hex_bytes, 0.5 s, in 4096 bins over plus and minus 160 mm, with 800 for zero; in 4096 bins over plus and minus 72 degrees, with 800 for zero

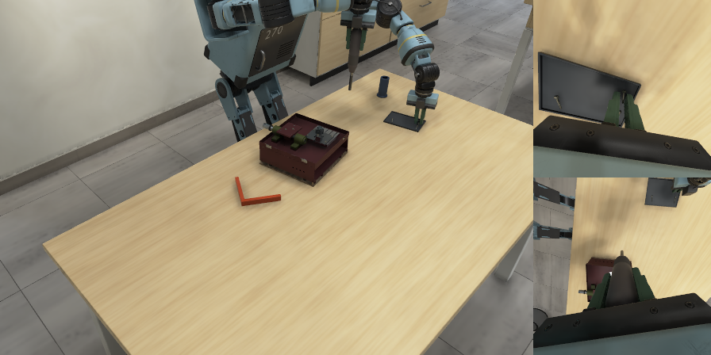R 304 638 1539, 0 100 0, 96 0 -27, 36. L 619 993 1624, 5 100 -3, 89 -6 -45, 10. Base. Camera 1768, 0 62 78, 100 0 0

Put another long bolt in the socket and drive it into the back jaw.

84A81C7DE800800800FFF7F97FB8098467FB7FFD16800800800
